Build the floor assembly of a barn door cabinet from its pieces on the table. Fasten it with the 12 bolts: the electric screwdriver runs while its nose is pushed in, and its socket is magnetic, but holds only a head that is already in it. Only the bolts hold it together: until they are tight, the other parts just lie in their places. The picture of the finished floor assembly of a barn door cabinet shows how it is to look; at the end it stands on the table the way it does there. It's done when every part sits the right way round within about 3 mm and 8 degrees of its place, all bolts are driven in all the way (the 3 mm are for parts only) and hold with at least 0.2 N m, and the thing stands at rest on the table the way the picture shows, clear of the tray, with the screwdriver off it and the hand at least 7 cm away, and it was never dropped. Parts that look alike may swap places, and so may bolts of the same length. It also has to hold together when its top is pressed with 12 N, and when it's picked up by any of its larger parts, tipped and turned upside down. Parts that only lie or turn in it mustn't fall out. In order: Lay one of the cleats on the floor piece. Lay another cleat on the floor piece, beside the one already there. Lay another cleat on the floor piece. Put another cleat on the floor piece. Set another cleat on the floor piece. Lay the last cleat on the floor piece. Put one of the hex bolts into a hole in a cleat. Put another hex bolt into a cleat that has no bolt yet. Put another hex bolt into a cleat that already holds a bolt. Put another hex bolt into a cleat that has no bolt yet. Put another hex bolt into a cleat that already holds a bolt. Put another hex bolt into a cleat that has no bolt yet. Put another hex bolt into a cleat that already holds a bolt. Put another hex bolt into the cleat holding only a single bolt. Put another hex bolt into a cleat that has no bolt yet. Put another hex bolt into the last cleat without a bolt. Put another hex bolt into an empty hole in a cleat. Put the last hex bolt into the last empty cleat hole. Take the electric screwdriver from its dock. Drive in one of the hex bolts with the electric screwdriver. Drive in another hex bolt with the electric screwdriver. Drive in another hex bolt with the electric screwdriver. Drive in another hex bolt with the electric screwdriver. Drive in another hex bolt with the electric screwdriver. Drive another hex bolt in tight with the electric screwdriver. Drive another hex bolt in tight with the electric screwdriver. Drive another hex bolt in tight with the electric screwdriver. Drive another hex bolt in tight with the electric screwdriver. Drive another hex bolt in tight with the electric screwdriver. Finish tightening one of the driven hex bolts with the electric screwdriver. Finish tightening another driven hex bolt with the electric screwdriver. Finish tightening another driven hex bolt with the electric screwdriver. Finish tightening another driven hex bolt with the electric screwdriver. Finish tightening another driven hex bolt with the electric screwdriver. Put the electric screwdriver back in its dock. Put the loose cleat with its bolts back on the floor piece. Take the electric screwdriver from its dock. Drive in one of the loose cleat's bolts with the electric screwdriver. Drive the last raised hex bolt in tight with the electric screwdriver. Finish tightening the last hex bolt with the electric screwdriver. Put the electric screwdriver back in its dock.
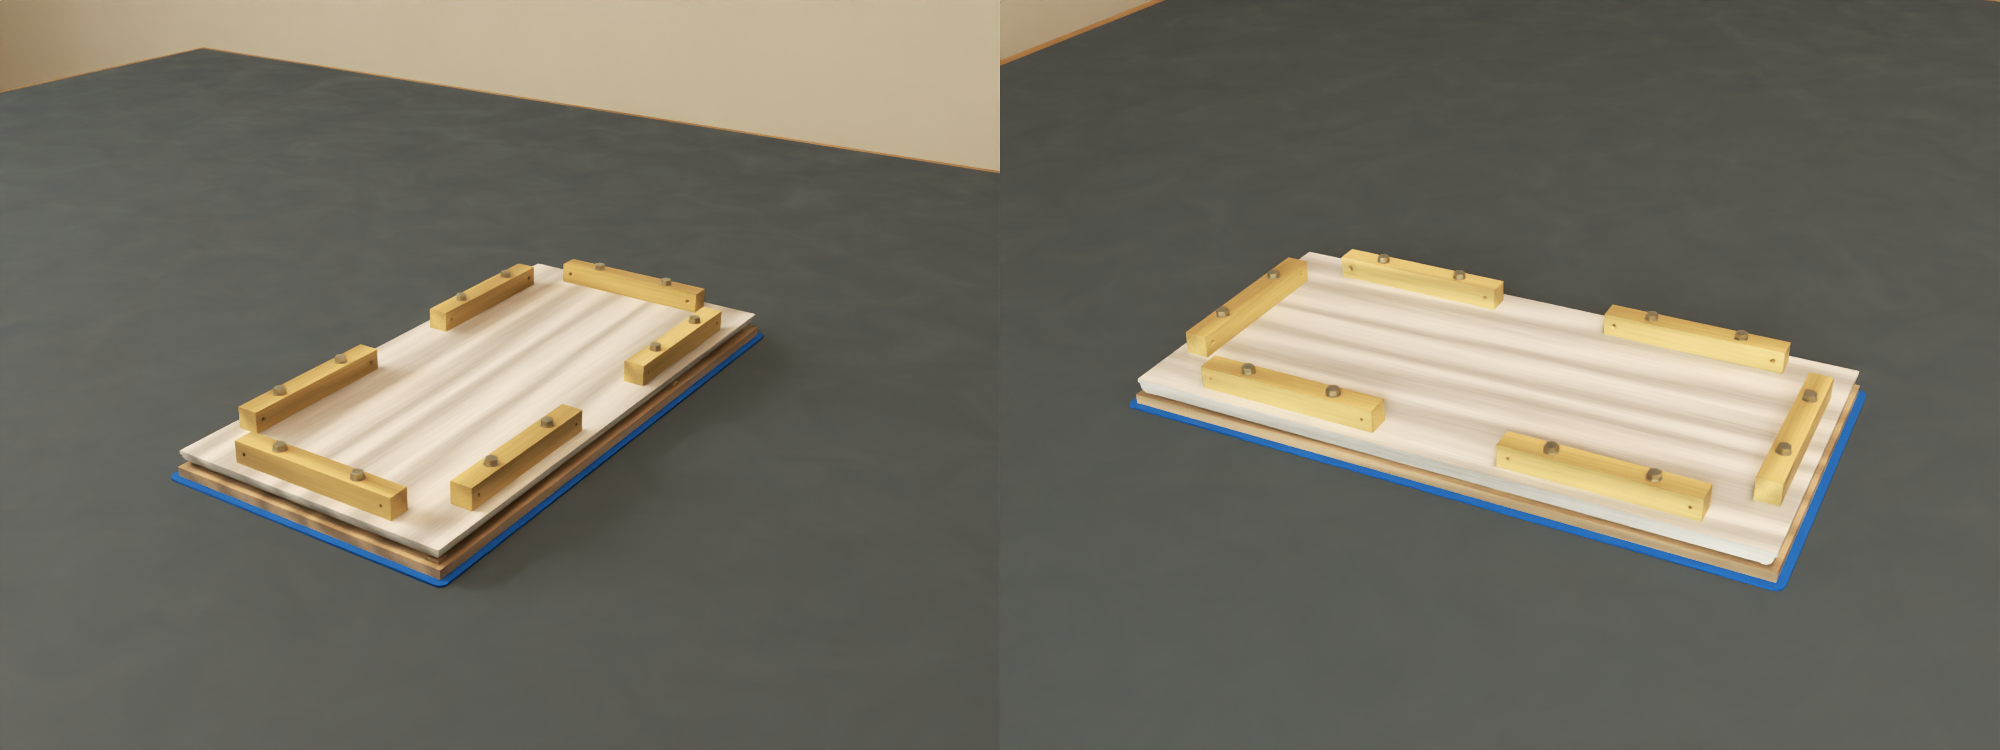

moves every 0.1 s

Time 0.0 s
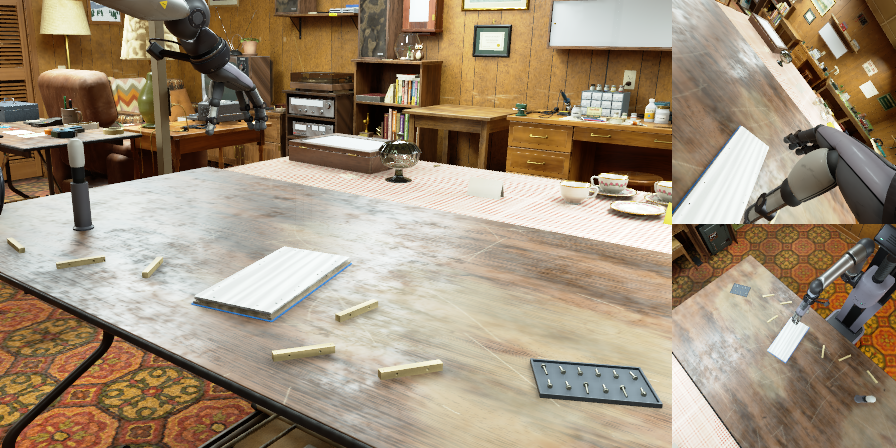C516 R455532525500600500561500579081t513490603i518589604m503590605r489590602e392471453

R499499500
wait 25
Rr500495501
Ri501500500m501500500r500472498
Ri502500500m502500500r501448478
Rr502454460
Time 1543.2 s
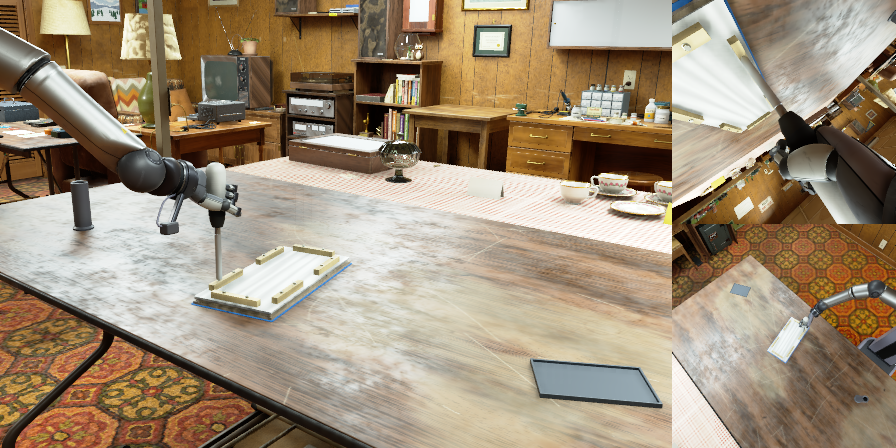C516 R462564521596519519475536590000t530555586i517530560m505529562r492525559e368497490

R500508501e502509496
R500509500
hold
R499506500
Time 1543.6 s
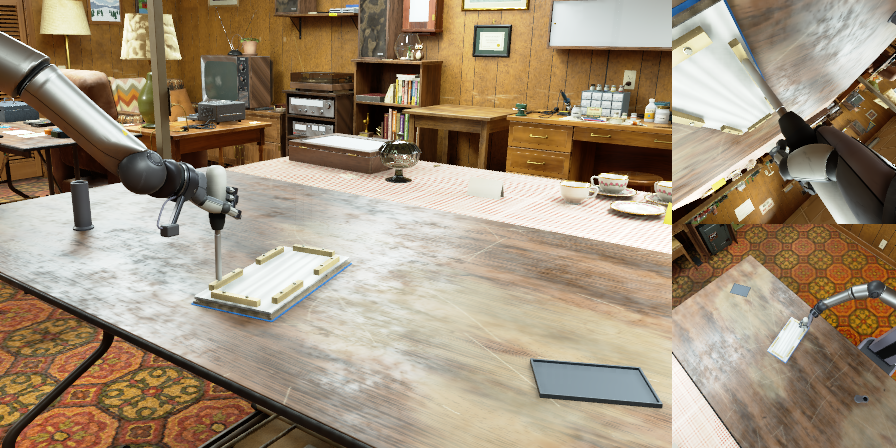C516 R462566521596520519475536590000t530555586i516530560m505529562r492525559e368499490

hold
hold
Rr500509478
Rm500507479
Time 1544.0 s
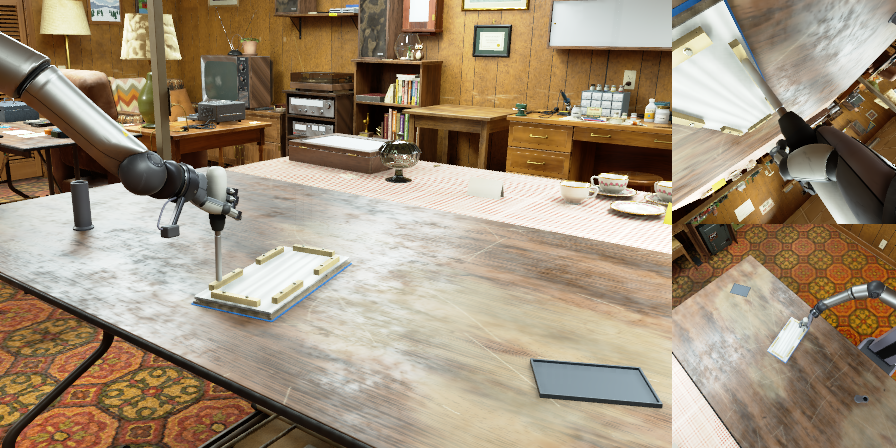C516 R462566521596520519475536590000t530555586i516530560m505529562r492525559e369499490

Rt498505497
hold
hold
hold
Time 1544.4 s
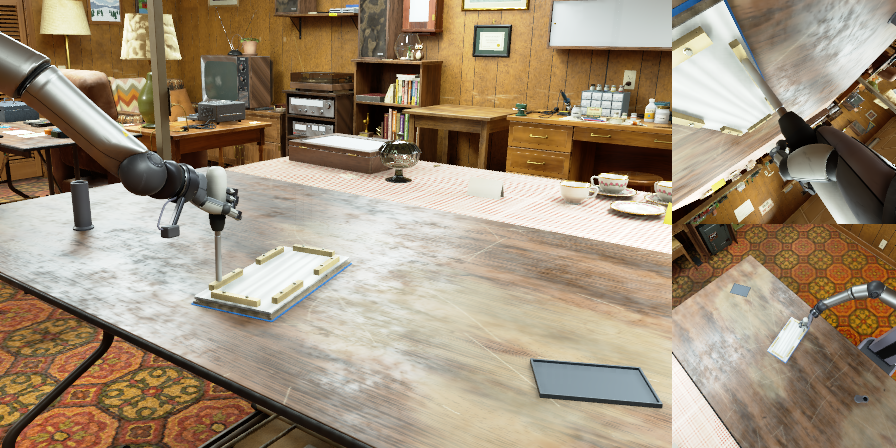C516 R462566521596520519475536590000t530554586i516530560m504529562r492525559e369499490

hold
hold
hold
Rt498506496
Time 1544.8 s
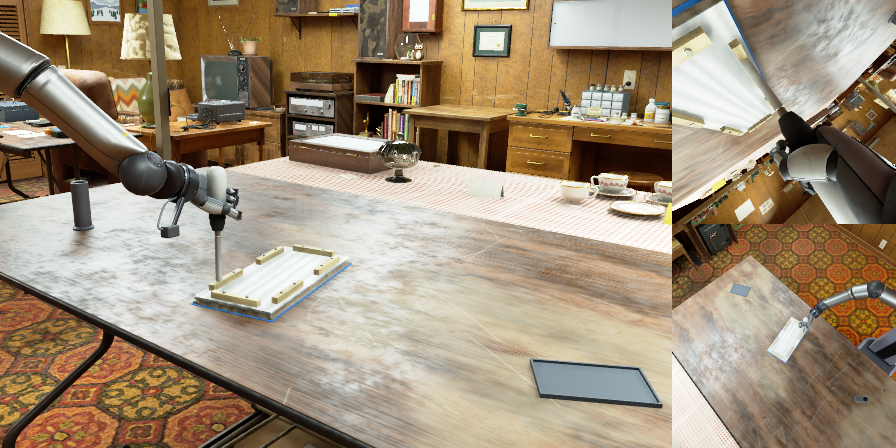C516 R462566521596520519475536590000t530554586i516530560m504529562r492525559e369499490

Rm501507479
hold
hold
hold
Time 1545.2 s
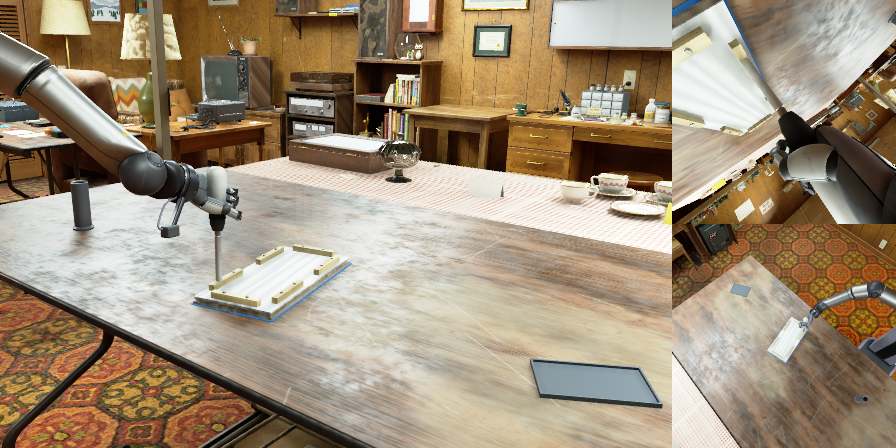C516 R462566521596520519475536590000t530555585i516530560m505529562r492525559e369499490

hold
hold
hold
Ri501507485
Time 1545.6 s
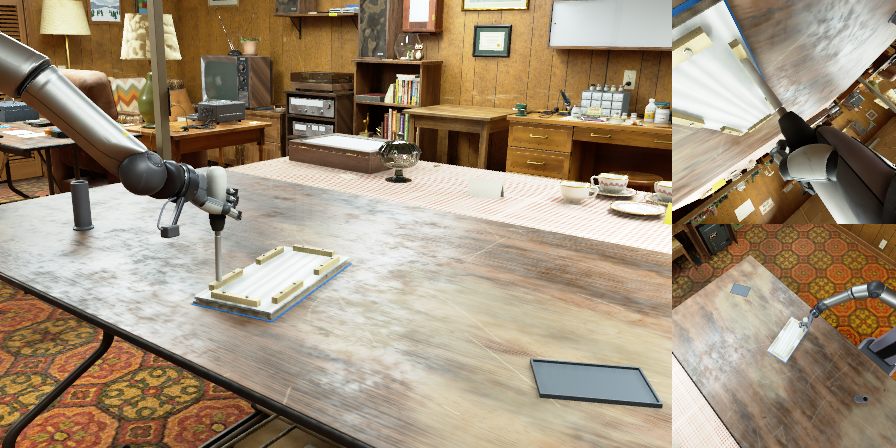C516 R462566521596520519475536590000t530555585i516530560m505529562r492525559e369499490

hold
hold
Rt499506496
hold
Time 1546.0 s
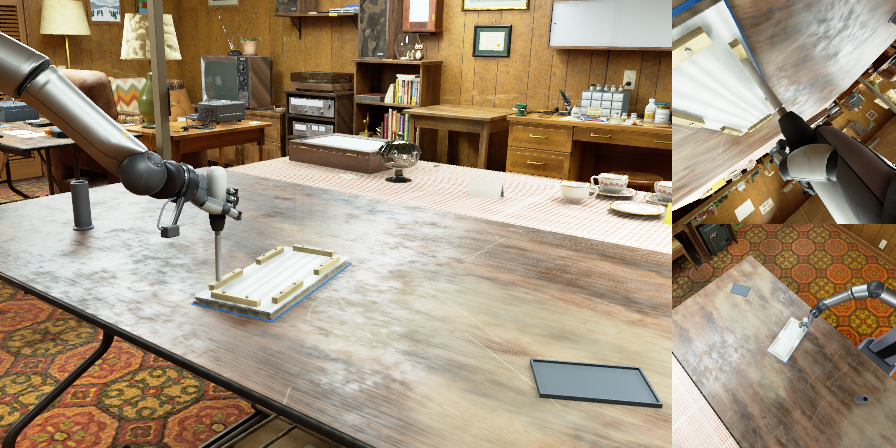C516 R462566521596520519475536590000t531555585i517530560m505529562r493525559e369499490

hold
Rt498507496
Ri500507485
hold
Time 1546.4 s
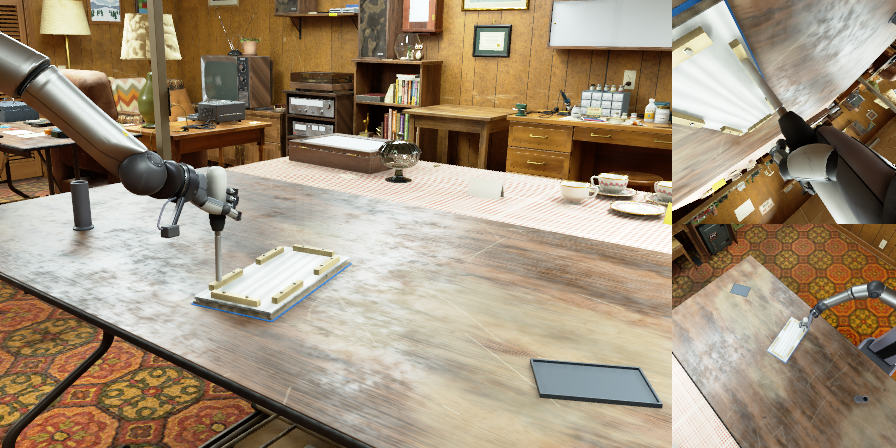C516 R462566521596520519475536590000t531555585i517530560m505529562r493525559e369499490

hold
hold
hold
hold
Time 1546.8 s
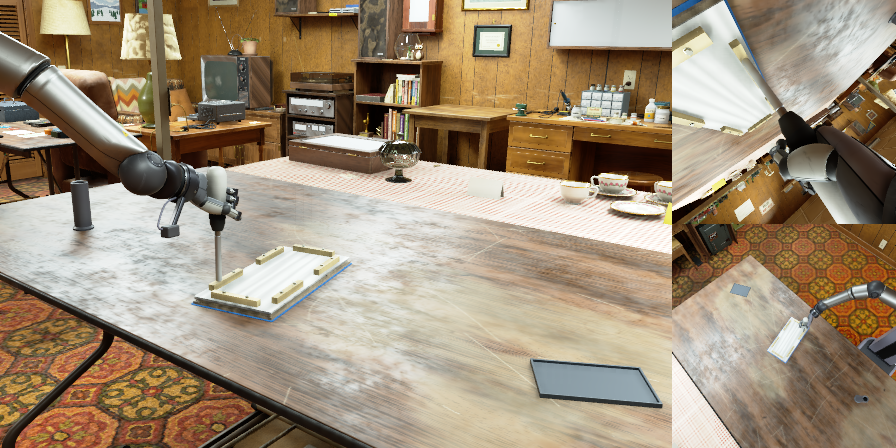C516 R462566521596520519475536590000t531555585i517530560m505529562r493525559e369499490

hold
hold
hold
hold
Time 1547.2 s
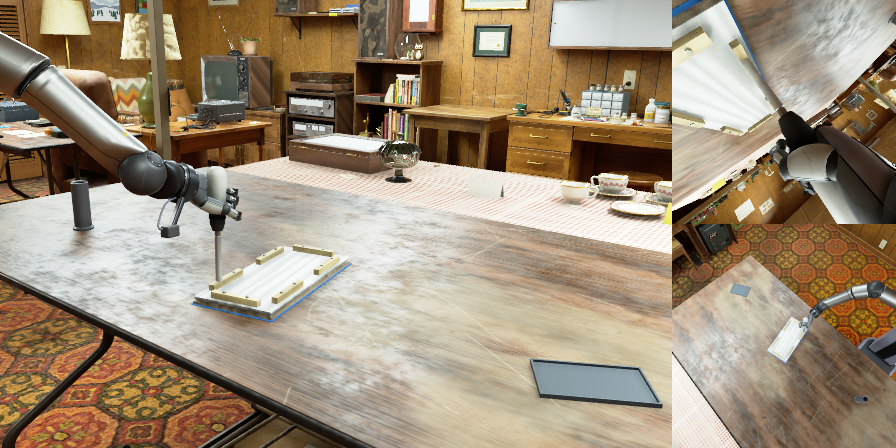C516 R462566521596520519475536590000t531555585i517530560m505529562r493525559e369499490

hold
hold
Rt497507496
hold
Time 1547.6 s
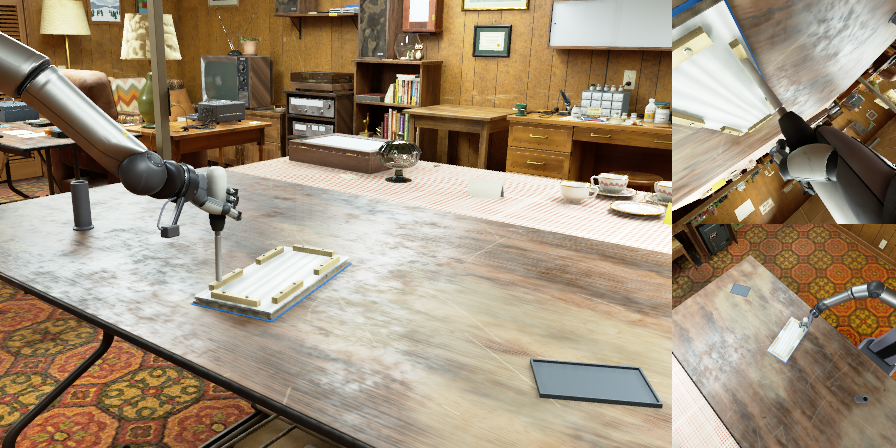C516 R462566521596520519475536590000t531555585i517530560m505529562r493525559e369499490

hold
hold
hold
Ri499507485
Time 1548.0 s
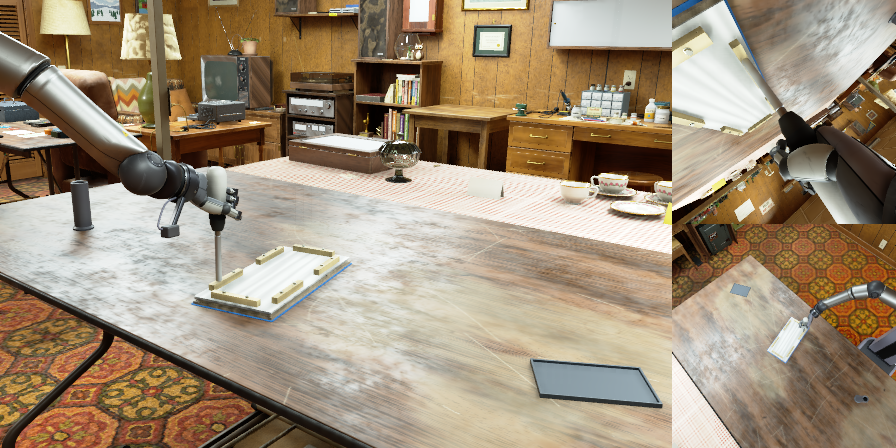C516 R462566521596520519475536590000t531555586i517530560m505529562r493525559e369499490

hold
hold
hold
R500502500
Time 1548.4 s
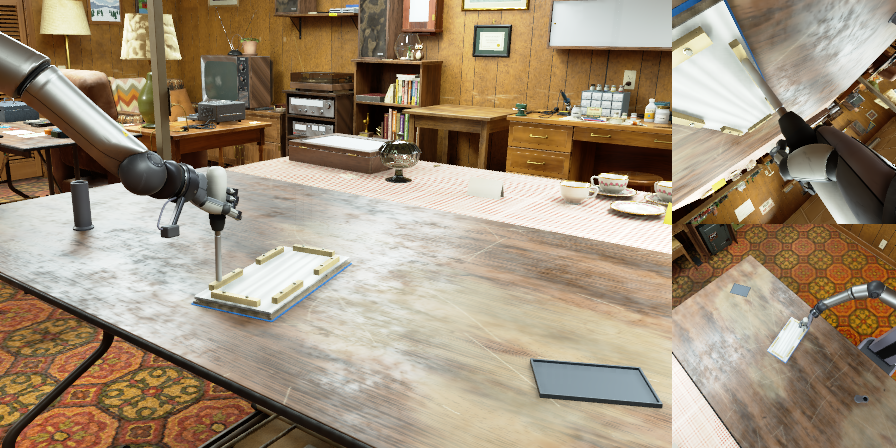C516 R462566521596520519475536590000t530555586i516530560m505529562r493525559e369499490

R500500500i500507485
R500497500
R499493500
R496488502
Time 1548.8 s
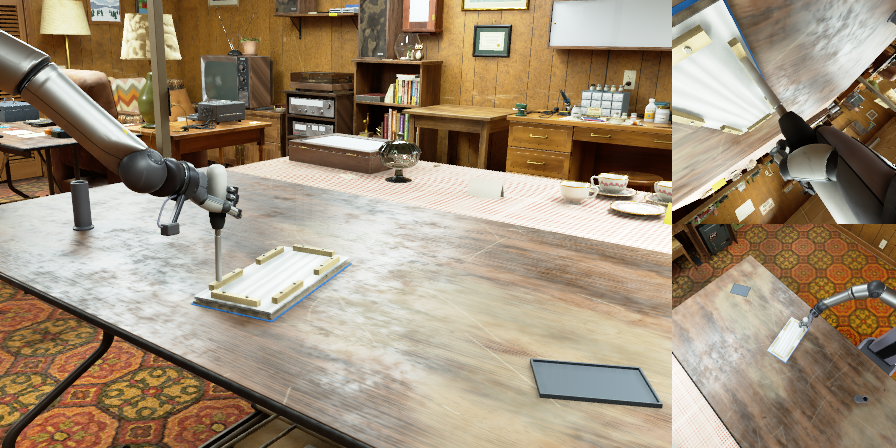C516 R462565521596520519475536590000t530555586i516530560m505529562r493525559e368498490

R492483504
R485477508t498506496
R477476510
R476479511
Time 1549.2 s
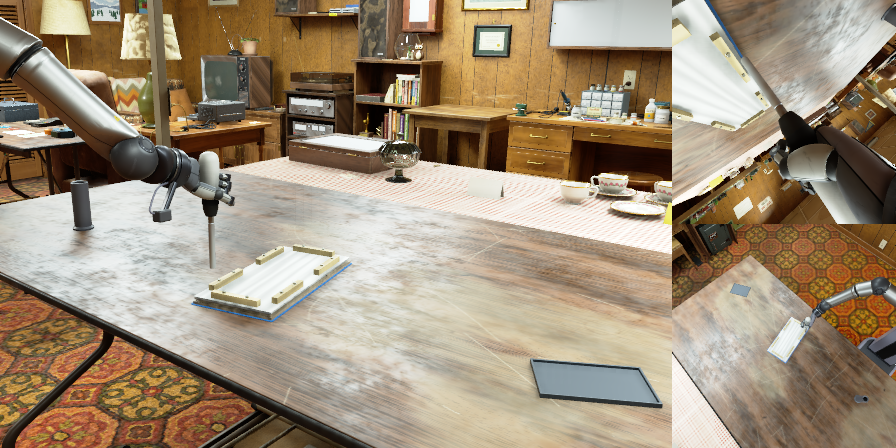C516 R458559523596519519475536590000t530555585i516530560m505529562r493525559e366492489

R480484509
R486490506e494485503
R492494503
hold
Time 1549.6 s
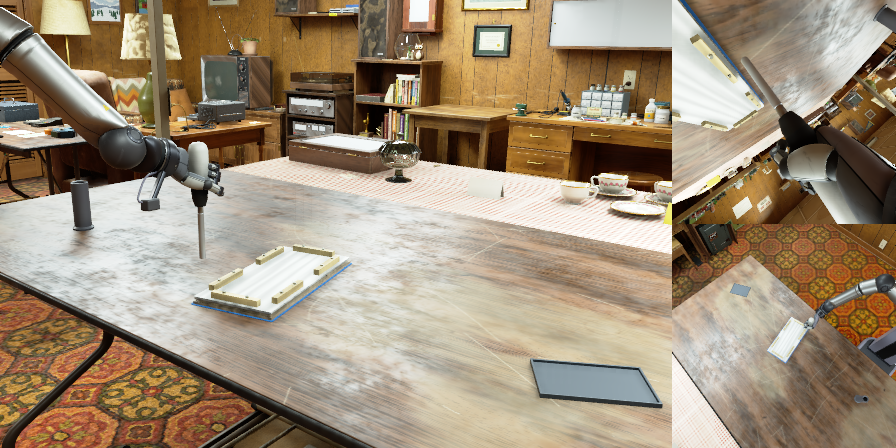C516 R454556525596519519475536590000t530555585i516530560m505529562r493525559e363486489

hold
hold
hold
hold
hold
Rm500507479
Ri501507484
hold
hold
hold
hold
hold
Ri500507484
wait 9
Rm501507479
Rr499509478
hold
hold
Ri499507484
hold
hold
Rt498505497
hold
hold
R498494501i500507484m500507479
R498486501
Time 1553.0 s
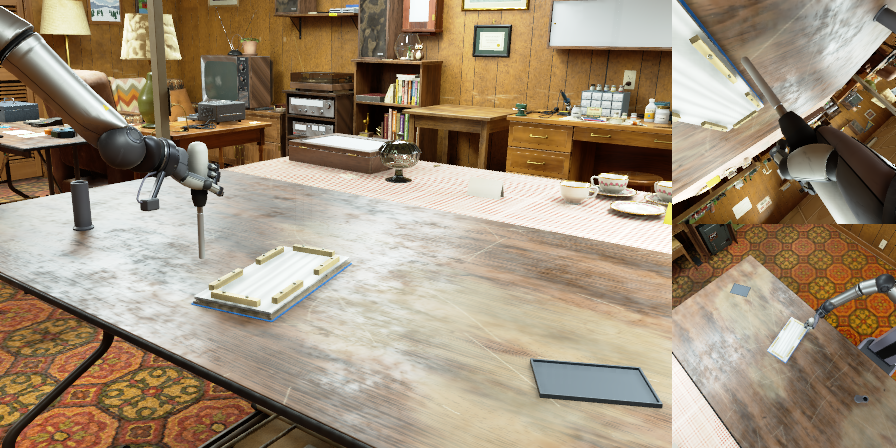C516 R454556525596519519475536590000t531555585i516530560m505529562r492525559e363486489

R497473501e492481516
R496459503e487472528
R490452509499498500500e482467534
R481455518500496500500e479466536
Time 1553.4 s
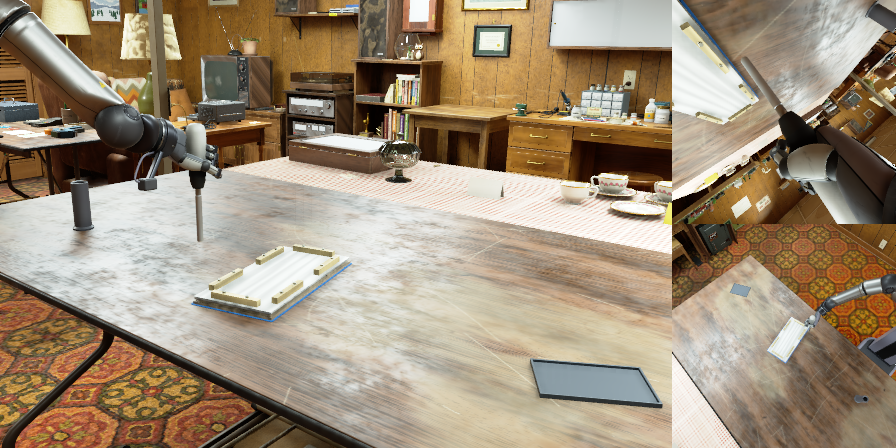C516 R453546526596519519475536590000t531555585i516530560m504529562r492525559e360479496

R469465529500494500500e477468533
R459478539500494500500e476471536
R452488546500494500500r500509478e474474537
R448495548500495500500
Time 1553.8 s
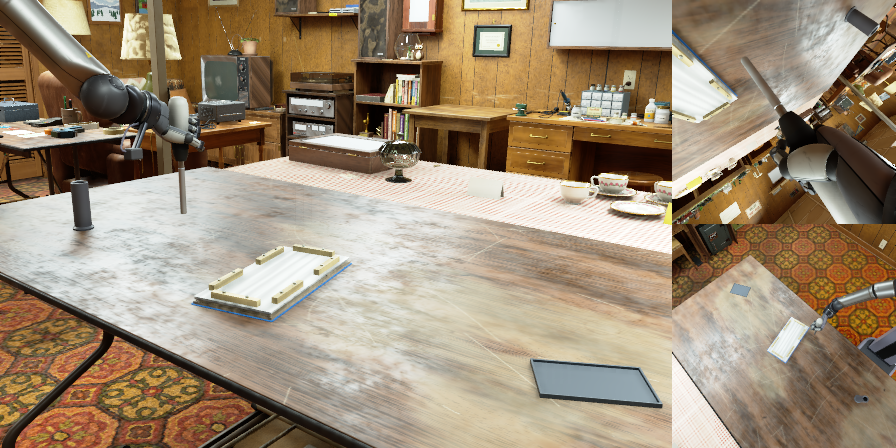C516 R442538537595519525470536588000t531555585i516530560m504529562r492525559e352469507

R447498549500495500500
R447499550500495501500
R447498550499495501500
R447498549499496501500
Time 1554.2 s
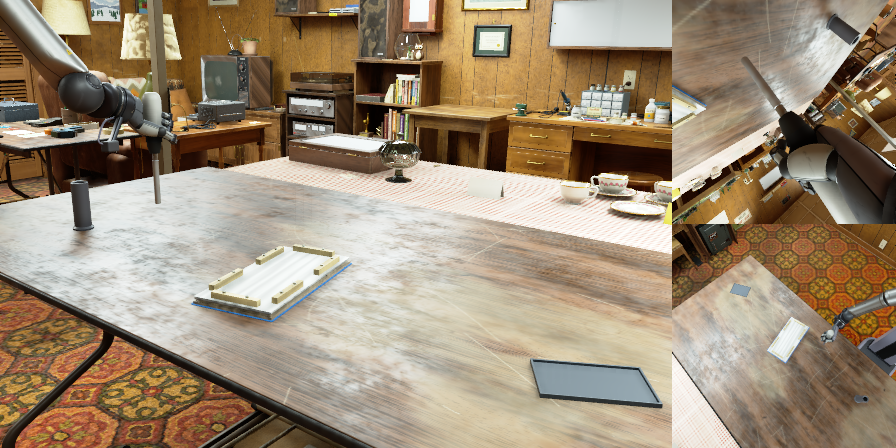C516 R426537552594519530465536587000t531555585i516530560m504529562r493525559e344463515

R446498549499496500500m501507479
R446499549500496500500e471489523
R446499550500496500500
R447500550500496501500
